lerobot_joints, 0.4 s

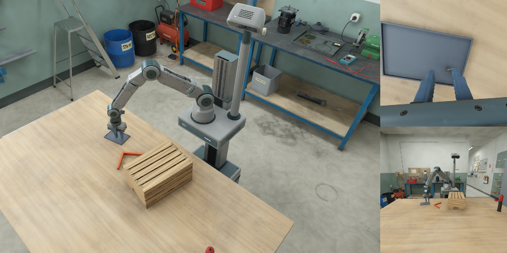R joints 39 49 1 94 -1 37 -66, 494 -344 36, 0 0 -100, -47 88 0, 28. Torso joints 507. Base. Camera 1187 840 1351, -56 -47 -68, -66 75 2
{"j1.pos": 38.7, "j2.pos": 49.4, "j3.pos": 0.5, "j4.pos": 93.6, "j5.pos": -0.9, "j6.pos": 37.0, "j7.pos": -65.7, "grip.pos": 25, "t1.pos": 507.2, "forward.pos": 0.0, "left.pos": 0.0, "turn_left.pos": 0.0}

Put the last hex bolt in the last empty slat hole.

{"j1.pos": 43.6, "j2.pos": 50.0, "j3.pos": 7.4, "j4.pos": 93.5, "j5.pos": -9.7, "j6.pos": 37.1, "j7.pos": -91.7, "grip.pos": 21, "t1.pos": 507.1, "forward.pos": 0.0, "left.pos": 0.0, "turn_left.pos": 0.0}
